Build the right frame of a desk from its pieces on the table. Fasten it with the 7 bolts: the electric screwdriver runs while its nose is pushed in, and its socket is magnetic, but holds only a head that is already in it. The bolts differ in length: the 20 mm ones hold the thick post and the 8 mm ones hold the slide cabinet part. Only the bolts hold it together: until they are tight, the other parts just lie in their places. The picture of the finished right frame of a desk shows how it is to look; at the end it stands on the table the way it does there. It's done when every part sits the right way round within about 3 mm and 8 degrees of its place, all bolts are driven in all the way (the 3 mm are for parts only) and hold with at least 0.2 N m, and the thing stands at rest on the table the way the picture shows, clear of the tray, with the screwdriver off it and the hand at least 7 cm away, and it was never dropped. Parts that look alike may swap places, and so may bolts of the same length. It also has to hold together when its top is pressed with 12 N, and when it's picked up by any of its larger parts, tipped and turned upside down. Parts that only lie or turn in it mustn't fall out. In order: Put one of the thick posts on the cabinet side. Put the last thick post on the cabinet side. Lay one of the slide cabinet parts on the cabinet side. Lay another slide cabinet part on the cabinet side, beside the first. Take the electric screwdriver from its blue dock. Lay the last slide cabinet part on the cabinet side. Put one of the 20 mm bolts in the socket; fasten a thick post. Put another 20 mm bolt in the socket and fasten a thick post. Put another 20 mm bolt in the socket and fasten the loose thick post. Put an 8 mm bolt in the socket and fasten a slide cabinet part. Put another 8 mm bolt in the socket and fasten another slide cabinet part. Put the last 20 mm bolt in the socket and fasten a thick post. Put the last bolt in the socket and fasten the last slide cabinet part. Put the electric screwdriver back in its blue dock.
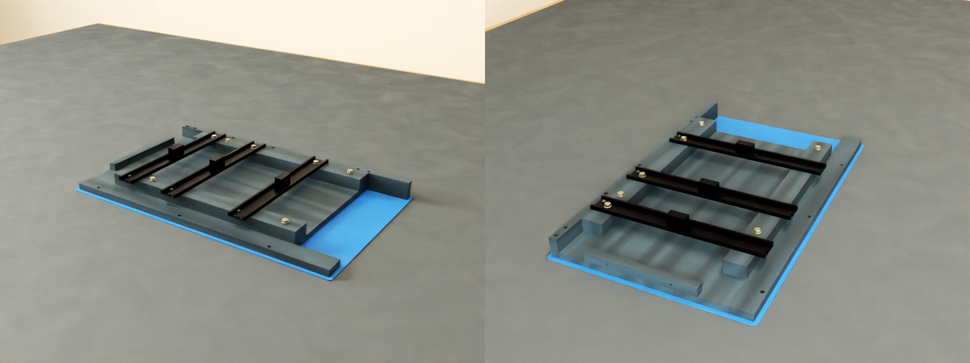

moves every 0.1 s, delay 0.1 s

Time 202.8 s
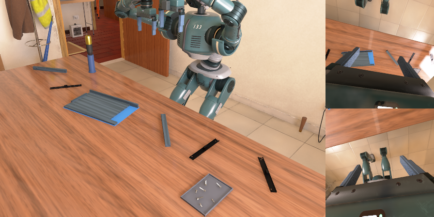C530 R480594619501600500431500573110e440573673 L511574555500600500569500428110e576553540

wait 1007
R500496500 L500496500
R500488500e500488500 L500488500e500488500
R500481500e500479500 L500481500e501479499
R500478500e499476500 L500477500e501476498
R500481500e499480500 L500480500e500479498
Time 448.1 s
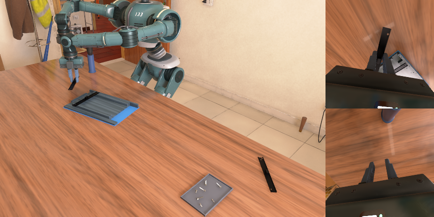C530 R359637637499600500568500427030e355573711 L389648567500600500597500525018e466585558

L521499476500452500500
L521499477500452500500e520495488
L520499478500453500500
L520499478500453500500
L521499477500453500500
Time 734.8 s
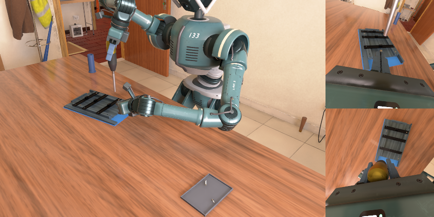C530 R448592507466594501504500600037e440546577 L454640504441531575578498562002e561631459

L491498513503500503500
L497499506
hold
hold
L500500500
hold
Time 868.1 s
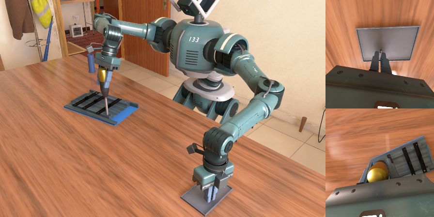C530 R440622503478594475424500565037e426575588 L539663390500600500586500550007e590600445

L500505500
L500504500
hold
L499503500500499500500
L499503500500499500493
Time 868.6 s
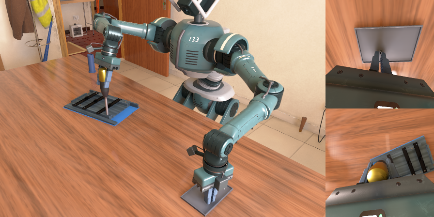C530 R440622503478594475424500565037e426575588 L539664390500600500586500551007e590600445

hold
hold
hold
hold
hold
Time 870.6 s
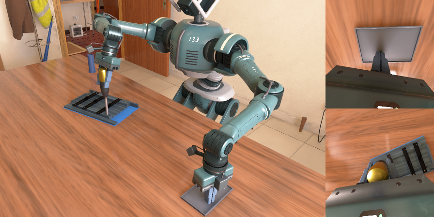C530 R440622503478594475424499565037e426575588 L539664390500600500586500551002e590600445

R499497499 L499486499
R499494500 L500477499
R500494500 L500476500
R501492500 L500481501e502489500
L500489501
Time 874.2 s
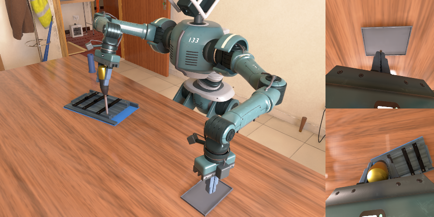C530 R440619503478594475424500565037e426575588 L539653390500600500586500551002e591595445

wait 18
L499500500
R501496501500501500500 L496500504501500501500
R501491501500503500500 L492499511502500502500
R501485501500505500500 L485498521505500504500
R500479501499506500500 L477497529508499507500
R500472502499508500500 L470496536510498508500
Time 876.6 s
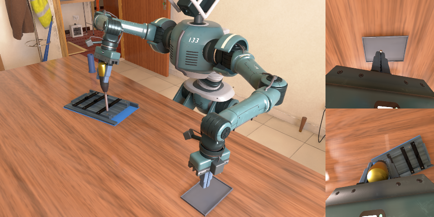C530 R440613503476594476429500570037e427572587 L532652399494600507586502551002e592596445

R502467503500511500500 L467495542511498508500
R504468503500514500500 L465495545511499509500
R505471502500516500500 L465496545511499509500
R507475502500519499500 L466496545512498509500
R509478502500523499500 L466496545512498509500
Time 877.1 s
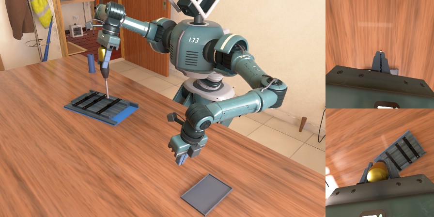C530 R442598505472594483451501587037e432563583 L513650423478594527583504555002e592599445

R510485504500526500500e515479489 L467494544511499508500e495503499
R511491505500527501500e517475492 L467493543511499508500
R511494504500525501500e518475494 L468493542512499509500
R511496503500521500500e516479494 L468495543512499509500
R508497503500515500500 L466496546512498508500
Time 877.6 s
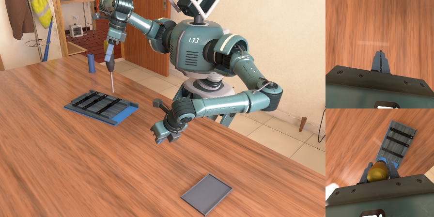C530 R447593507467594498496500600037e440551578 L495647448464581546582504558002e588602445

R505497502500509501500e508490499 L466496546511498508500
R502498501 L466495545511499508500
L467492544512499509500
L468492542512499508500
L469493540512499508500
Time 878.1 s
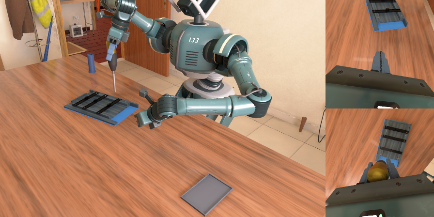C530 R449592507466594501504500600037e443548577 L477643472452563561580503560002e579608445

L467493541512499508500
L465493542511499508500e476514505
L466493542511499508500
L469494540512499508500
L473494537511499508500
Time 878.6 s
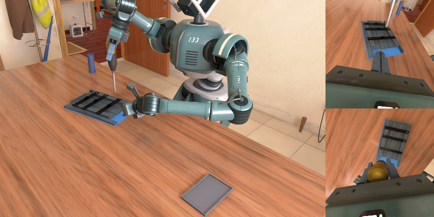C530 R449592507466594501504500600037e442548577 L459639496443540572579500562002e566618449

L476496533509499506500
L483497525507499505500
L490498516504499503500
L495499508502500502500
hold
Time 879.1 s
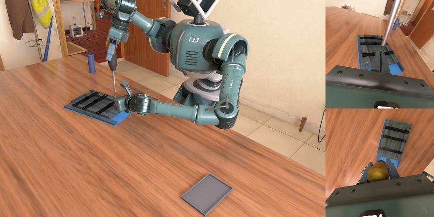C530 R449592507466594501504500600037e442548577 L451638508440527575578499563002e559625453

L500500500
hold
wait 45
R500501500
R500505500
R500508500
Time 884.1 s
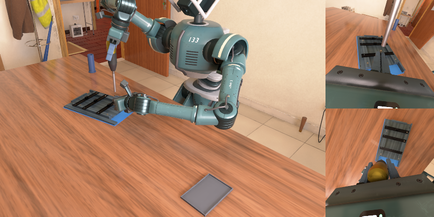C530 R449593507466594501504501600037e442549577 L451638508440527575578499563002e559625453

R500509500
R500506500 L500499500
R499503500
R499501500
R500501499
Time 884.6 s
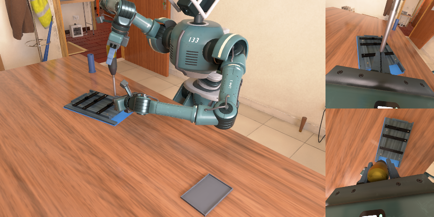C530 R448597507466594501504500600037e441550577 L451638507440527575578499563002e559625453

hold
R502501500 L501498500501500500500
R501500502
R499500502 L500498501
hold
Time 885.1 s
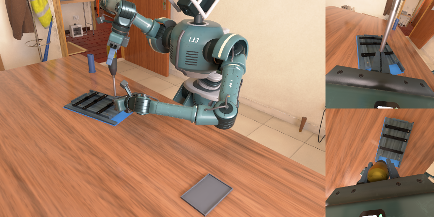C530 R448597507466594501504501600037e441550577 L451638508440527575578499563002e559625453

R498501500
R499501499500496500500
R500501499500488500500
R502501498500479500500
R502501497500471500500
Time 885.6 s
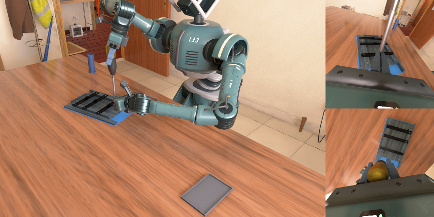C530 R448597507466594497492501600037e439551579 L451638508440527575578499563002e558625453

R502500497500467500500e490507515
R502501497500466500500
R502500497500466500500
R502501497500466499500
R502501497500466499500
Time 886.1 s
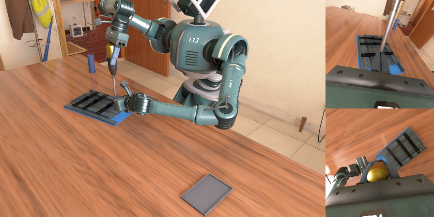C530 R449597505474594477434500576037e433557587 L451638508440527575578499563001e559625453

R503500497500468499500e492511510
R504501498500470500500
R504501498500474500500
R502501499500485499500
R501501500499497499500
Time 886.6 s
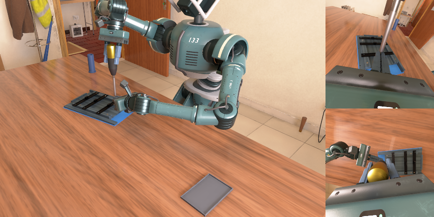C530 R451597504490594468405500531037e430562590 L451638508440527575578499563002e559625453

R500502500499506499500
R499502500500509499500
R499502500500509499500
R500501500500508500500
R500501500
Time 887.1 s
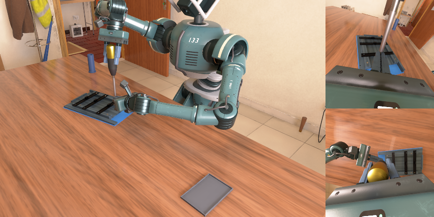C530 R450597504487594469408501540037e431561590 L451638508440528575578499563002e558625453

R500501500500499500500
R500501500499497499500
hold
hold
hold
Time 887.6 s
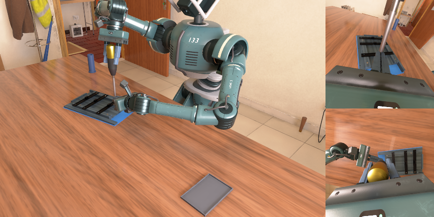C530 R450597504487594468408501539037e430561590 L451638508440528575578499563002e558625453

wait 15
R500500500
R500499500500501500500
R501497500500502500500
R501495500501505499500
R500493501501513498500
R499493502502521498500
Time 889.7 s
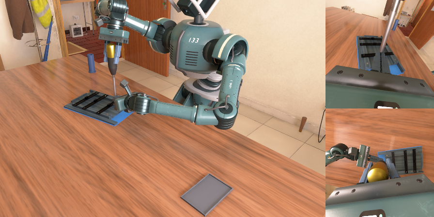C530 R451596504486594470410501545037e431560589 L451637508440527575578499563002e558625453

R498493503502530498500e511484491
R498494504502538499500
R498494504502541500500
R499494504501542501500 L500501500
R500495504499539503500e516484487
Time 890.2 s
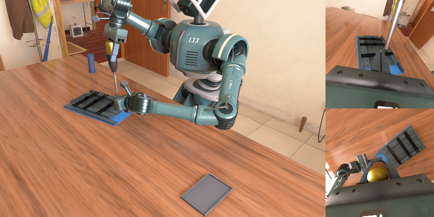C530 R449593506474596487457500590037e438551582 L451638508440527575578499563002e559625453

R500495503499534504500
R500495502499525503500
R500497501499516502500
R500499501499508501500
R500499501
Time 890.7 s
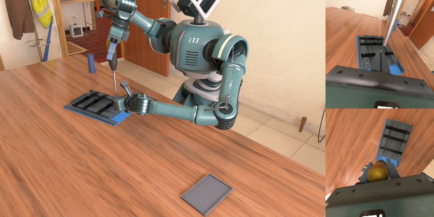C530 R449592507466594501504501600037e443547578 L451638508440527575578499563002e558625453

hold
hold
hold
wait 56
L499500501504500504500
L498500502510501509500
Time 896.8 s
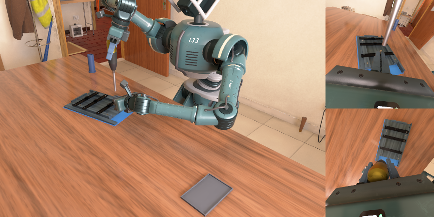C530 R449592507466594501505501600037e443547578 L450638508440526575578499563002e559627454

L499500501510500509500
L500500500
L500500500501500501500
hold
L500500500
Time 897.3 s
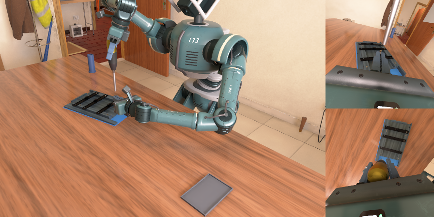C530 R449592507466594501505501600037e443547578 L450638508438512578578500562002e560634458

hold
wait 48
R500501500
R498506501
R497509501
R498509501
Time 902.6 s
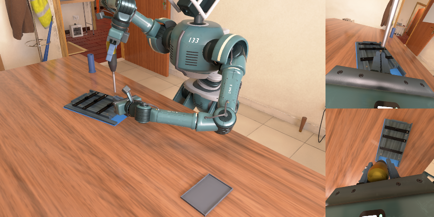C530 R448594507466594501505501600037e442548578 L450638508438512578578499562002e560634458

R499507501
R499504500 L500499500
R500502499
R501501498
R502501499
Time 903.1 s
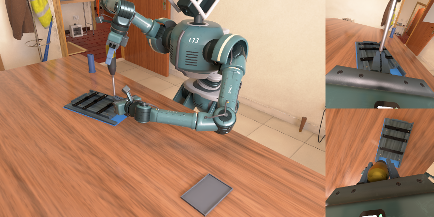C530 R448597507466594501505501600037e441550578 L450638508438512578578499562002e560633458

R502501501
hold
R500500502
R499499501
R498499500
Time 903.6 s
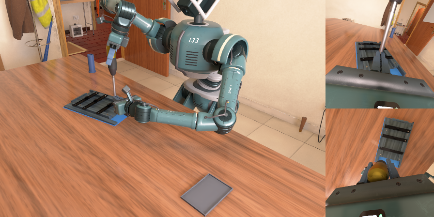C530 R448597508466594500505501600037e441550578 L450638508438512578578500562002e559633458

R498499499501497500500
R500500499500489500500
R501500499500481501500
R501499497500473501500e493503511
R501499496500468500500
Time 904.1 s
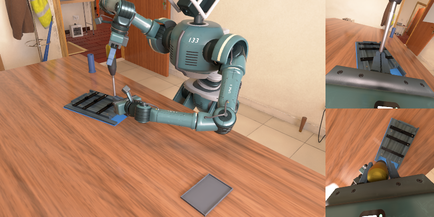C530 R448597507467594491477501597037e439551581 L450638508438512578578499562001e559633458

R501500497500466500500
R502500497500466500500
R503500497500465500500
R503500497500466500500e491511512
R503500497500467500500
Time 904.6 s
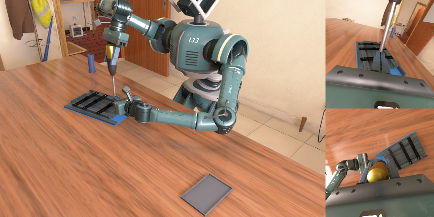C530 R449597505479594473423501563037e433557589 L450638508438512578578499562001e560633458

R503499497500470500500
R503500498500473500500
R502500499500482500500
R500500500500495500500
R500500500500504500500
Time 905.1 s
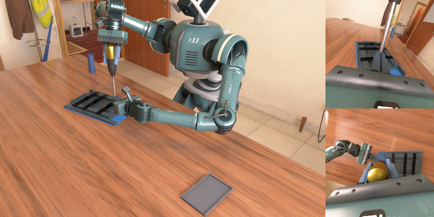C530 R450597504491594468405501530037e430562591 L450638508438512578578499562002e560633458

R500501500500508500500
R500501501500509500500
R500501501500508500500
R500501501500505500500
R501501500500500500500 L500498500501500501500
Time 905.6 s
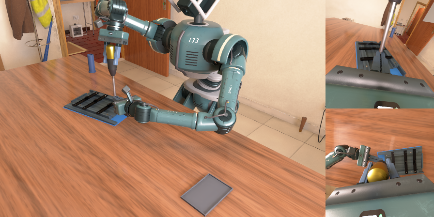C530 R450598504486594469409500542037e431561591 L450638508438513578578499562002e559633458

R501501500500497499500
hold
hold
hold
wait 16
L500499500500500500514
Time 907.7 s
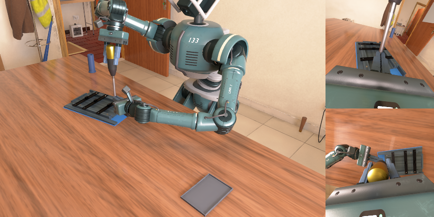C530 R450598504487594469408501540037e431561591 L450638508438512578578499562002e560634458

L500499500500500500510
L500500500
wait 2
R500499500
R500498501
hold
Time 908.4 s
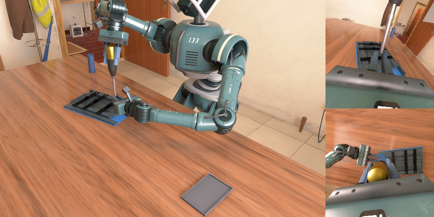C530 R450598505488594469408501540037e430561591 L450638508438512578578500562012e559634458

hold
hold
R500499502e501497503 L501501499
R499500506500501500500 L502501498
R498503515500504500500 L504500495
R497508527501507500500 L507499491e508496496
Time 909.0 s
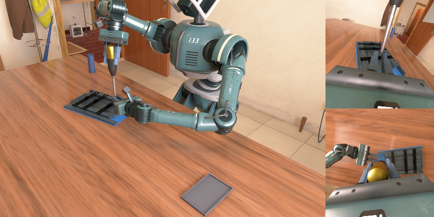C530 R450599508487594469409501542037e430561594 L451638507438512578578499562012e560634457

R496512537501509500500 L510495488
R495515545501511500500 L512488485
R495518548500512500500 L513481483
R496519545500511500500 L513475483
R497519537501509500500 L512474484
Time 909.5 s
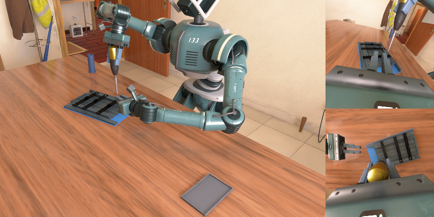C530 R447608531481594472420501560037e427567615 L457630498438512578578499562012e567629453

R499518526501507500500e501508522 L510475486
R500515515501504500500 L508479490
R500510505 L506486494
R500506501500501500500 L504492497
R500502500
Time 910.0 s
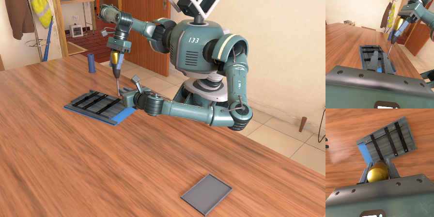C530 R447616539478594474424500565037e427570621 L461620493438512578578499562012e570624450

hold
R500499500
hold
hold
hold
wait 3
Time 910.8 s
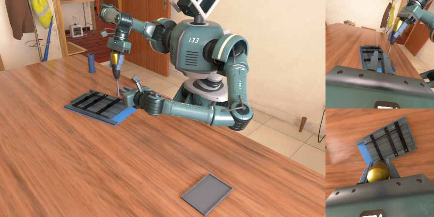C530 R447616539478594474424500565037e427571621 L461620493438512578578499562012e570624450

hold
hold
hold
hold
hold
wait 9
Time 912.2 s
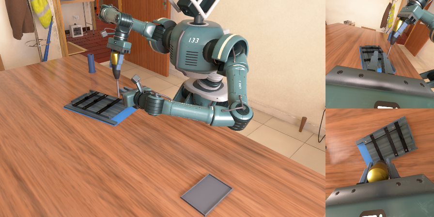C530 R447616539478594474424500565037e427571621 L461620493438512578578499562012e570624450

hold
hold
hold
hold
hold
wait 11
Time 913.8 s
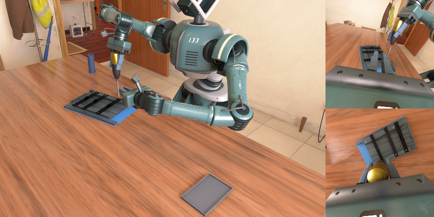C530 R447616539478594474424500565037e427571621 L461620493438512578578499562012e570624450

hold
hold
hold
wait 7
R500500500
R499502500
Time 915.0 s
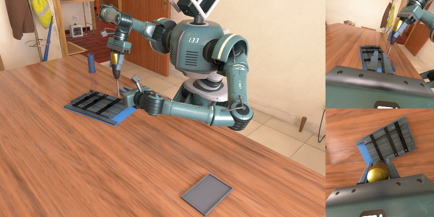C530 R447616539478594474424500565037e427571621 L461620493438512578578499562012e570624450

R499504500
R500505500
R501504500
R501502500
R500501500
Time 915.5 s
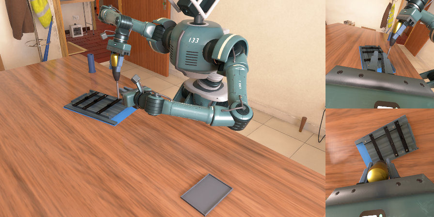C530 R447619539478594474424500565037e427572621 L461620493438512578578499562012e570624450

R500501500
R500501500
hold
R500500500
hold
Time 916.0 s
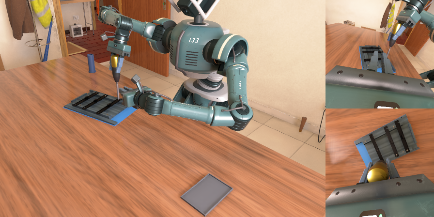C530 R447620539478594474424500565037e427572621 L461620493438512578578499562012e570624450

hold
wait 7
R501501500
R501503500
R500505500
R500506500
